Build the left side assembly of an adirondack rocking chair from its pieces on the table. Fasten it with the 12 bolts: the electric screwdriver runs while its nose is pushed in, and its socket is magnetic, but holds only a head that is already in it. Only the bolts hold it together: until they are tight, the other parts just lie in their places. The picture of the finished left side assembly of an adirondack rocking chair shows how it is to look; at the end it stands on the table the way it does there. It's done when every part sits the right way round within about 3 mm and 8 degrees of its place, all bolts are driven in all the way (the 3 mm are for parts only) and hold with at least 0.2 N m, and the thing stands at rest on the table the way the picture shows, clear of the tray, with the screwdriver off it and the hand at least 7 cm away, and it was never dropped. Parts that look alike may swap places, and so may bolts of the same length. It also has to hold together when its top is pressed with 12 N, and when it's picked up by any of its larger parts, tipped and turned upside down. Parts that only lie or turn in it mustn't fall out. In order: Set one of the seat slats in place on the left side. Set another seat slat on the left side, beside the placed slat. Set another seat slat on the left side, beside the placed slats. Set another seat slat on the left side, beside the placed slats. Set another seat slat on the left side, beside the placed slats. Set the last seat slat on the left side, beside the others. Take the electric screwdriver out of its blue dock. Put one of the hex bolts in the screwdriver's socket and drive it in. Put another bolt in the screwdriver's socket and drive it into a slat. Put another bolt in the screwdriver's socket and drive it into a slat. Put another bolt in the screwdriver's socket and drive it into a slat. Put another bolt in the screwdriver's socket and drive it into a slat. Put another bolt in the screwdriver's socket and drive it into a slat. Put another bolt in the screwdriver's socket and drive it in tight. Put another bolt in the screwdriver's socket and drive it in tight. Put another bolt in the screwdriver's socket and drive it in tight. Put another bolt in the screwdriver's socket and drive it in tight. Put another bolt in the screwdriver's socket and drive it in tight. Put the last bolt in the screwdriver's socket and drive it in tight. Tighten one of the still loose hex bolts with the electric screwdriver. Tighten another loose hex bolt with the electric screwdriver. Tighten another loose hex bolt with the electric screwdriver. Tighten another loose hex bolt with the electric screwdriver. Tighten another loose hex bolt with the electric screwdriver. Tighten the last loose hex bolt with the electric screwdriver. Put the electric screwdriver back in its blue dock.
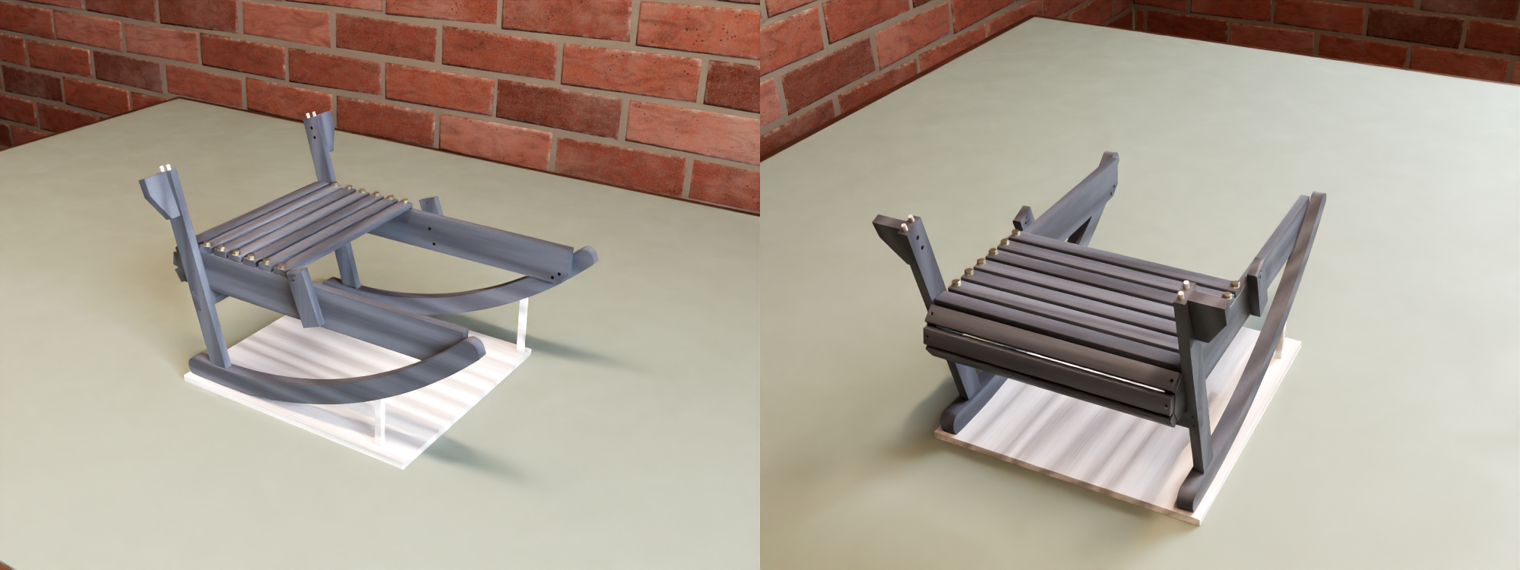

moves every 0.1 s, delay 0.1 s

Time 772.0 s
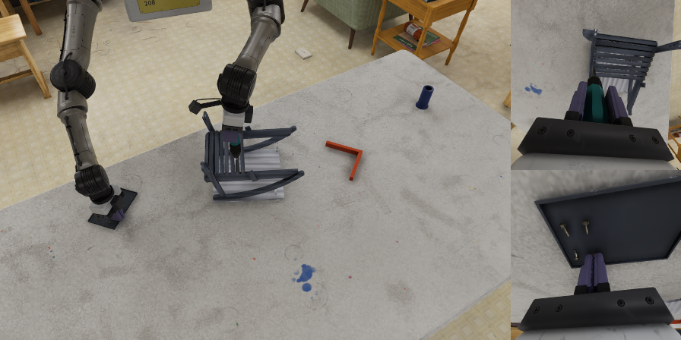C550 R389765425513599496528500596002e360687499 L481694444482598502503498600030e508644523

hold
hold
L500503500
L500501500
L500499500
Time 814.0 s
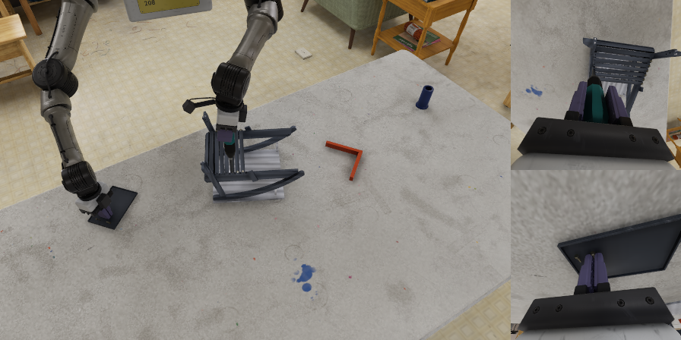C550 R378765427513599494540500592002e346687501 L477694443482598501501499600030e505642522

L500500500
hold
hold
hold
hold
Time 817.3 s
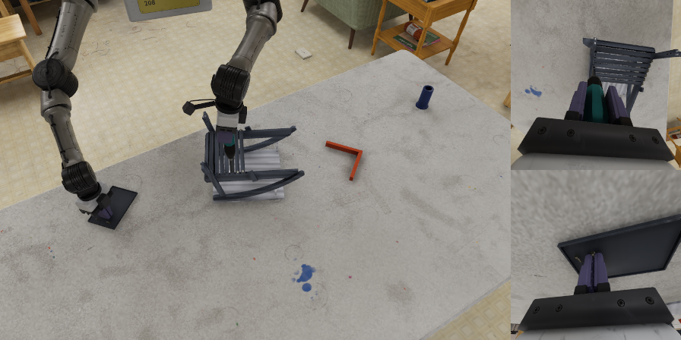C550 R378765427513599494540500592002e346688501 L477694443482598502501498600030e505642522

L500500500500500500500
hold
hold
hold
hold
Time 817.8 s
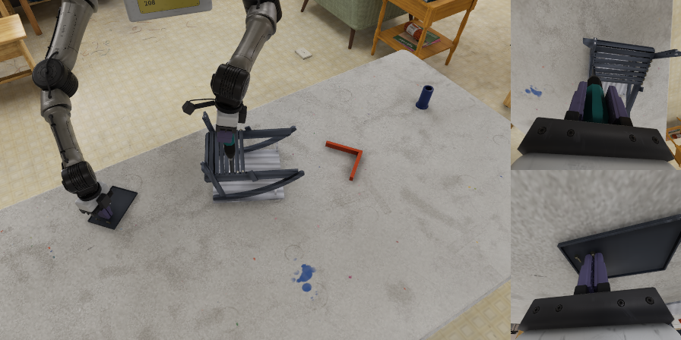C550 R378765427513599494540500592002e346688501 L477694443482598502501498600030e504642522

hold
hold
hold
hold
hold
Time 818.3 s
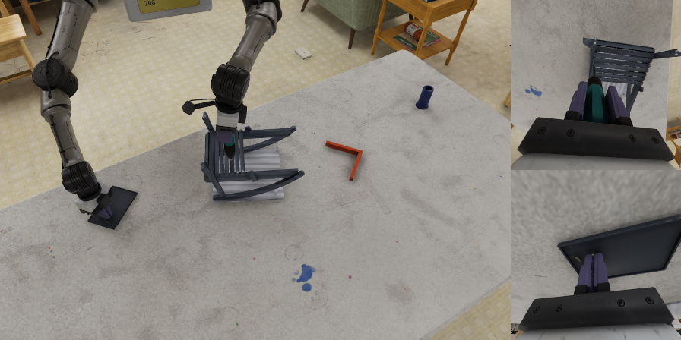C550 R378765427513599494540500592002e346688501 L477694443482598502501498600030e504642522

hold
hold
hold
R500500500
R500499500 L500502501
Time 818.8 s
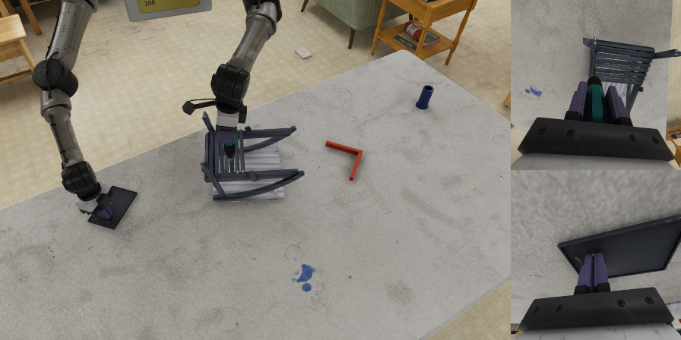C550 R378765427513599494540500592002e346688501 L477694443482598502501498600030e504642522

R501496500 L500503501
R501490501501501500500 L500504501
R501484503502503501500 L500505501
R504480508504507502500 L500505501
R508480514508511502500
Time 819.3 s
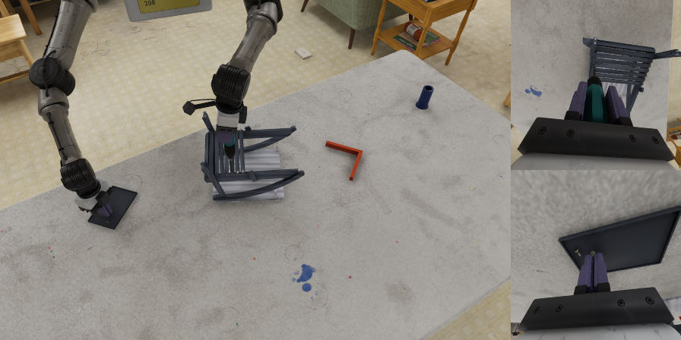C550 R379760428511599496543499590002e342684501 L477695443482598502501499600030e505643522

R511482522512517503500e494489497
R515484529515522505500 L500504501
R517487532518526506500
R519489534519528506500
R521490536519528506500
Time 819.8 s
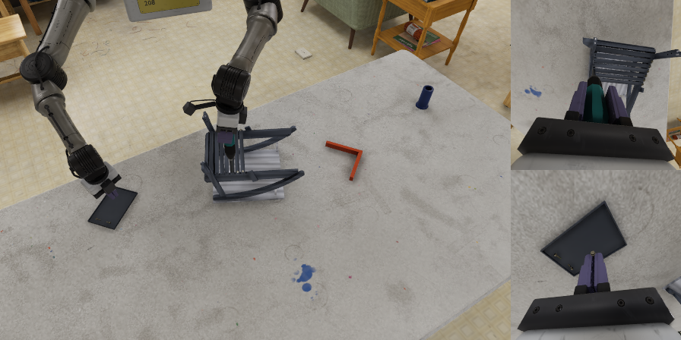C550 R386751442506598518575484564002e341681500 L477695443482598502501499600030e505643522

R521490536520528506500
R522490536520528506500e502503500
R523490535520528506500 L500504501
R522490535520529506500
R521490535519529505500
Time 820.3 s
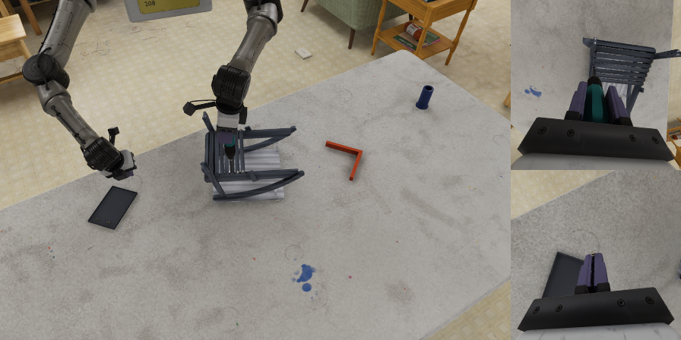C550 R396746459511589544597480516002e341683500 L477695443482598502501499600030e505643522

R520491533519528505500
R520491531519527505500 L499504500
R518491527516524505500e491505506
R515491522513519504500 L499504501
R510495515509513502500
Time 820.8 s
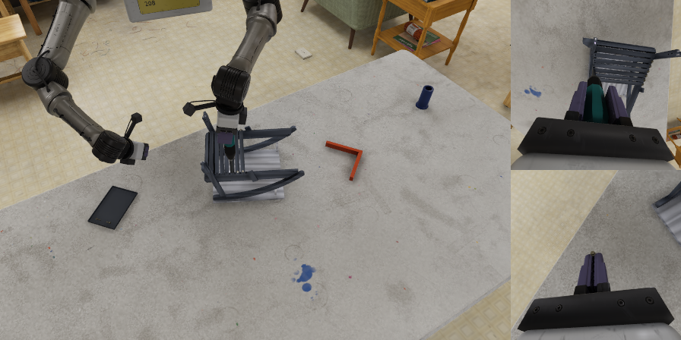C550 R408740477532572561591495458002e336687504 L477695443482598502501498600030e505643522

R506498509506508501500 L500504501
R503498504503504501500
hold
R500500501
hold
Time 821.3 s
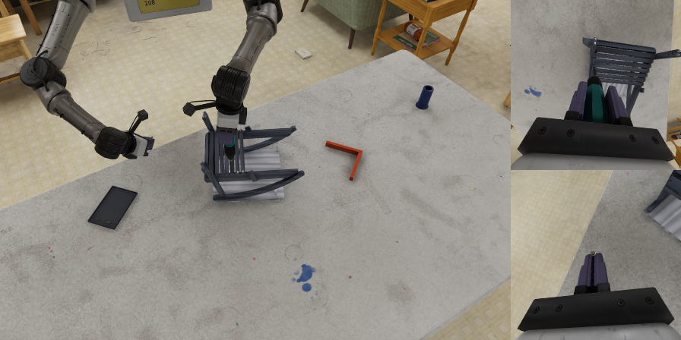C550 R411739481537568563586501449002e335688505 L477695443482598502500498600030e505643522

hold
hold
hold
hold
L500501501
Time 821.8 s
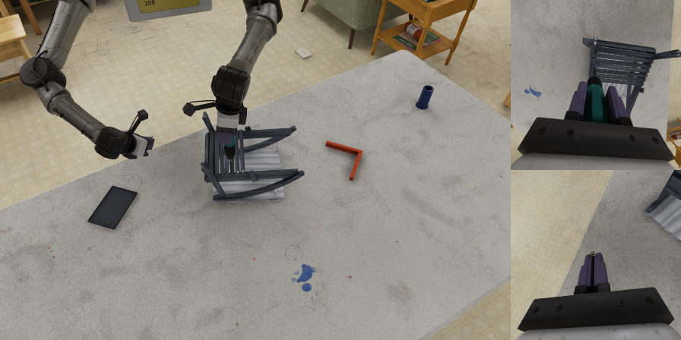C550 R411739481537568563586501449002e335688505 L477695443482598502501498600030e505643522

L500498501
hold
hold
hold
hold
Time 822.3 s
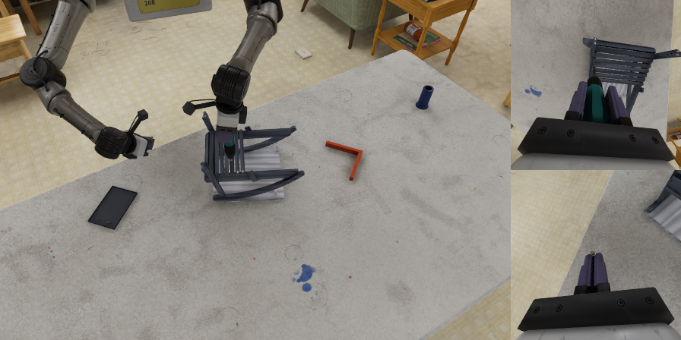C550 R411739481537568563586501449002e335688505 L477695443482598501501499600030e505643522

hold
hold
hold
hold
hold
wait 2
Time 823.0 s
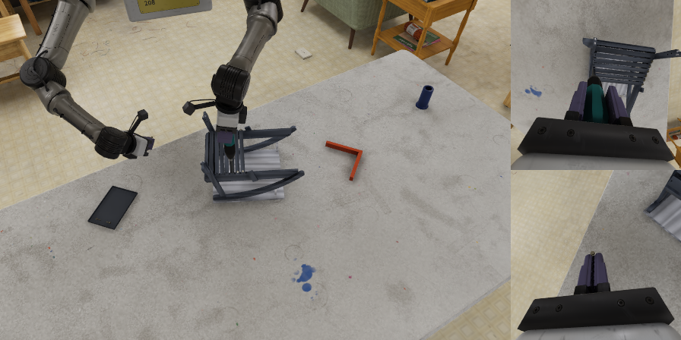C550 R411739481537568563586501449002e335688505 L477695443482598501501499600030e505643522

hold
hold
hold
hold
hold
hold
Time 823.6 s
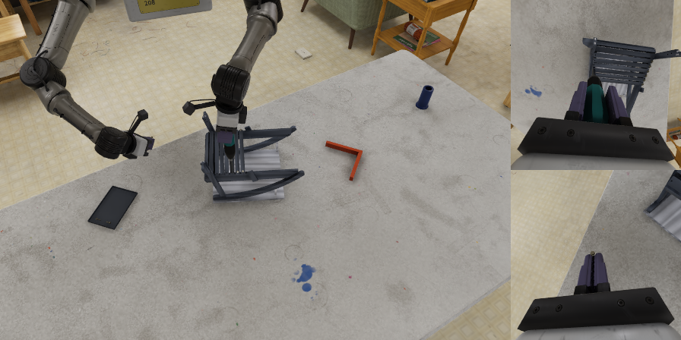C550 R411739481537568563586501449002e335688505 L477695443482598501501499600030e505642522

hold
hold
hold
hold
hold
hold
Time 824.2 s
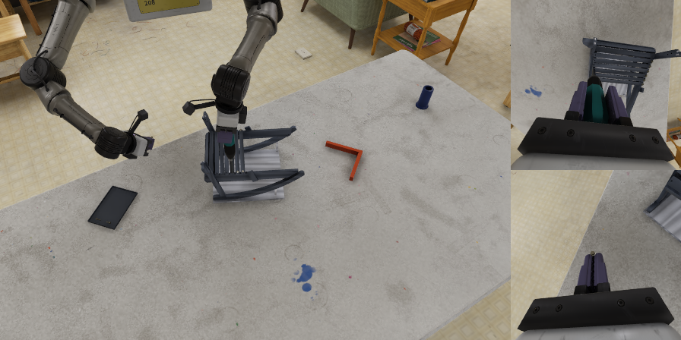C550 R411739481537568563586501449002e335688505 L477695443482598501501499600030e505642522

hold
hold
hold
hold
hold
hold
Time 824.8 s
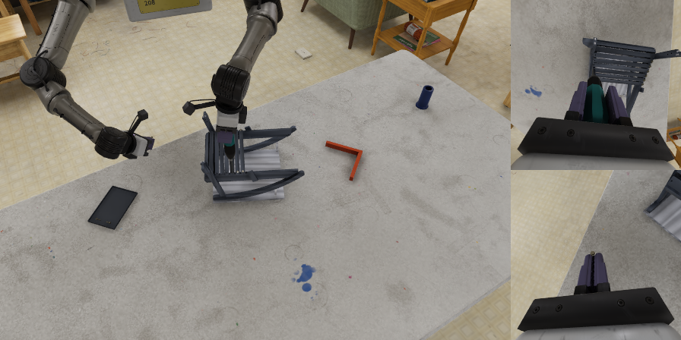C550 R411739481537568563586501449002e335688505 L477695443482598501501499600030e505642522

hold
hold
hold
hold
hold
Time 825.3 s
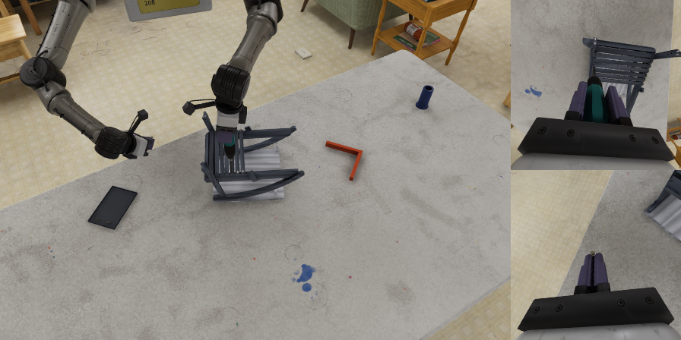C550 R411739481537568563586501449002e335688505 L477695443482598501501499600030e505643522

hold
hold
hold
hold
hold
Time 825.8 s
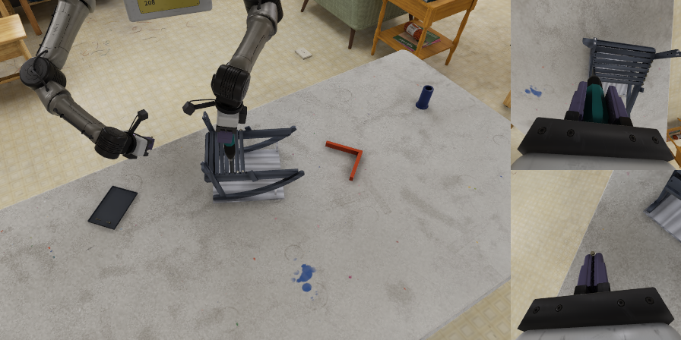C550 R411739481537568563586501449002e335688505 L477695443482598501501499600030e505643522

hold
hold
hold
L500501502499500499500
L499501505496500499500
L499501508494500499500
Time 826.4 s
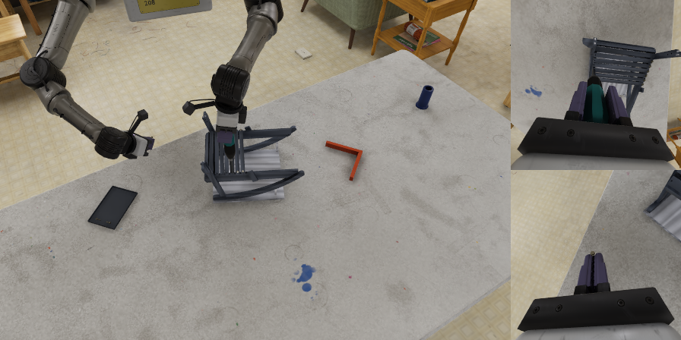C550 R411739481537568563586501449002e335688505 L477695444483598500501500600030e508641523

L500501510492500498500
L499502512491500498500
L499503512491500498500
L498502512491500498500
L498503513491500498500
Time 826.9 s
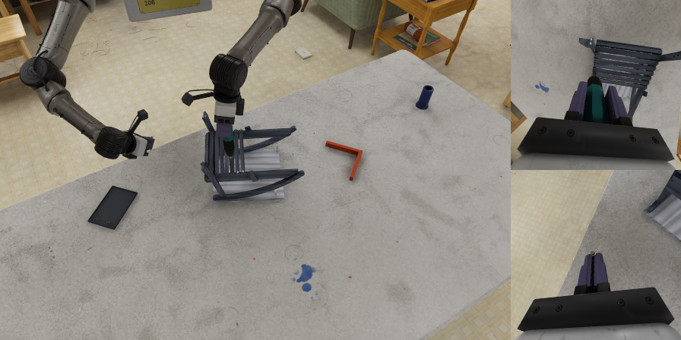C550 R411739481537568563586501449002e335688505 L476695449485598486501515599030e520638528

L499504513490500498500
L499505513490500498500e514490510
L499505512491500498500
L499505511492500497500
L500505510492500498500
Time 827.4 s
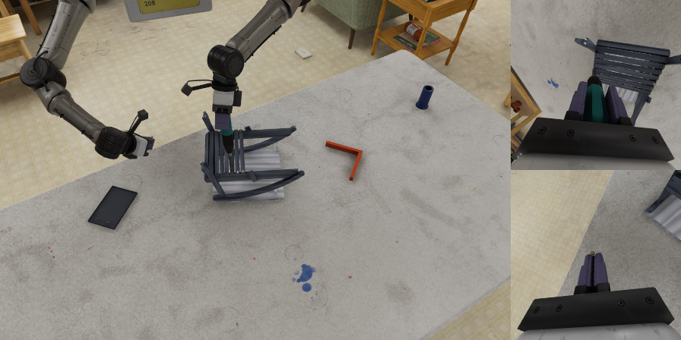C550 R411739481537568563586501449002e335689505 L475697457489593465502535594030e530632535

L500505510492500498500
L500505509492499498500
L500504507494499498500
L500503505496500498500
L501501502
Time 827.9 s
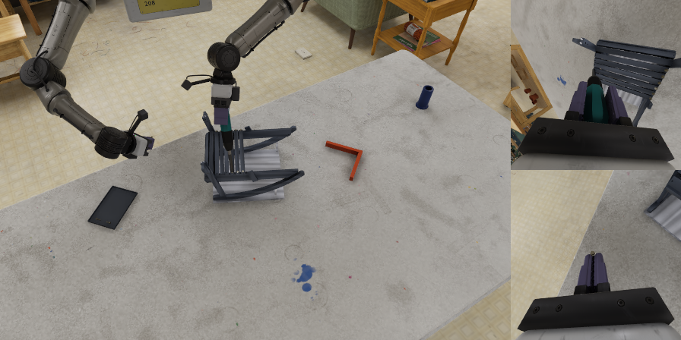C550 R411739481537568563586501449002e335689505 L474699463491587452503548587030e534631538

L501498501500499499500
L499496503
L495494506
L489493510
L487493511
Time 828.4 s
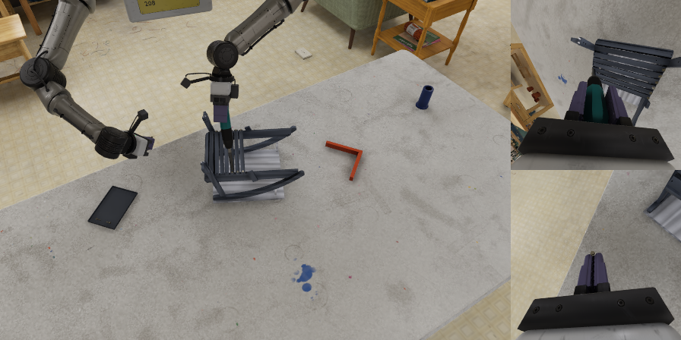C550 R411739481537568563586501449002e335689505 L472698465492587452503549587030e533630538

L489495509
L493497506
L497498503
hold
hold
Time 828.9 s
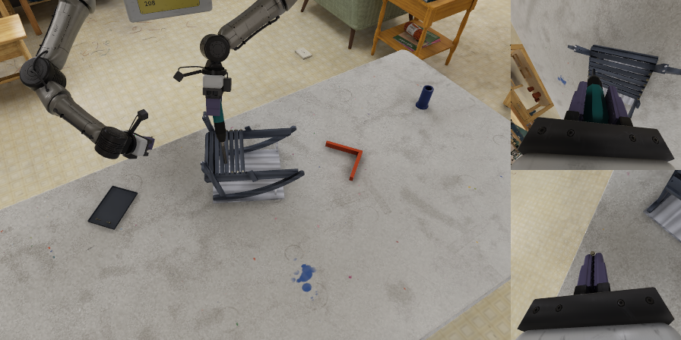C550 R411739481537568563586501449002e335689505 L468697469492587452503549587030e533629538

L501499500499500500500
hold
hold
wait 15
L499499500
L497496501500501500500
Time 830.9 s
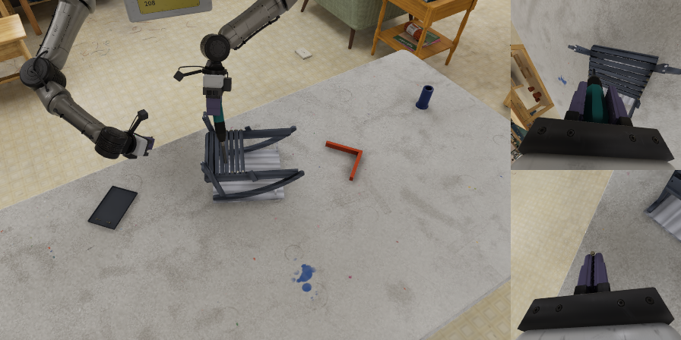C550 R411739481537568563586501449002e335689505 L468697469492587451503549587030e533629538

L494492503500503499500
L489488506500505499500e496488500
L483484508501507499500
L476480512502511498500
L471479516502514498500
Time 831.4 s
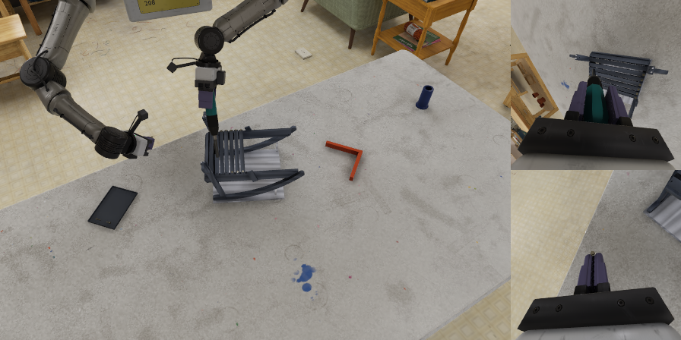C550 R411739481537568563586501449002e335688505 L460690473488588454515547587030e530623538

L468480518501515498500
L468484519502516498500
L467487521502517498500
L467491523502517498500
L467494525501517498500e485492494
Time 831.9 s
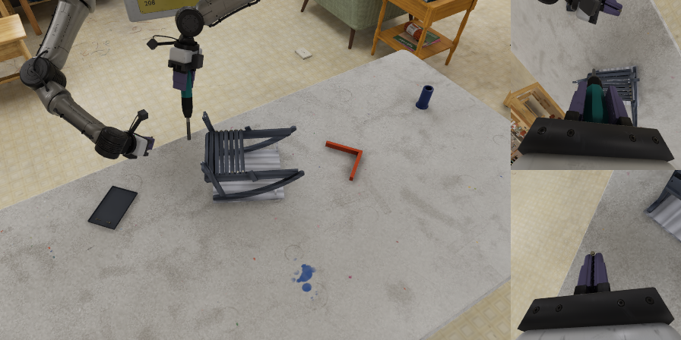C550 R411739481537568563586501449002e335688505 L442682485479590463542543580030e524618535

L468496526501518498500
L470500526501518498500
L473505525501517498500
L476512521501515499500
L478517518501514499500e485508491
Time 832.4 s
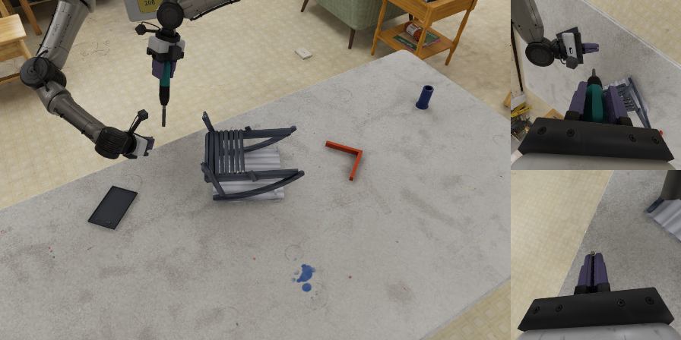C550 R411739481537568563586501449002e335688505 L427684498471592473567539563030e516618531

L483518514501511499500
L488516509500507499500
L493513503500504500500
L496509500500502500500
L498504499
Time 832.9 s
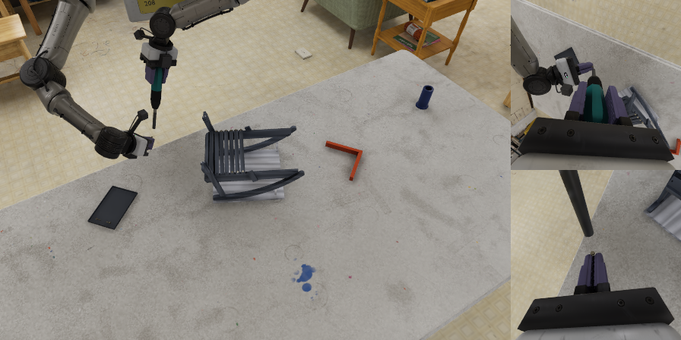C550 R411739481537568563586501449002e335689505 L420693502469593478575538554030e510623527

hold
hold
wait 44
L500501499
L499503498
L497504497500499501500
